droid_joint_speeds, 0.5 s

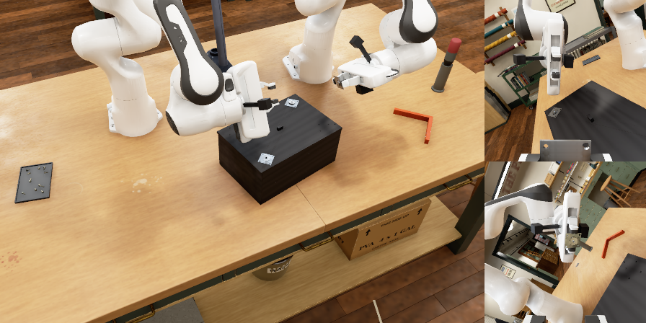R joints -5 1 22 147 104 81 -89, 451 -49 290, 0 100 0, 50 0 -87, 30. L joints -21 1 21 144 81 85 -170, 469 161 280, -10 -98 -16, -89 16 -43, 36. Camera 1279 -528 998, -64 30 -71, 43 91 0

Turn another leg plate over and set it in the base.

[0.00, 0.00, 0.00, 0.00, 0.00, 0.00, 0.00, 0.63, 0.20, 0.29, 0.26, -0.04, 0.58, 0.06, -0.38, 0.64]
